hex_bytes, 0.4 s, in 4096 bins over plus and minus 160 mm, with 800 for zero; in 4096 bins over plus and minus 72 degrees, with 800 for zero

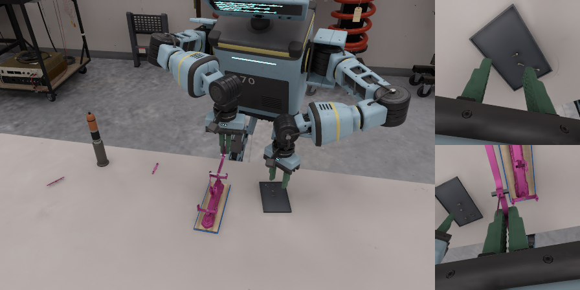R 23 631 825, 1 100 1, -98 1 19, 5. L 203 761 821, 0 100 0, -67 0 75, 42. Base. Camera 861, 0 60 80, 100 0 0

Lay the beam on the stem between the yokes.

7F480FC327FE80481AFFE8008008008008008009E2800800800
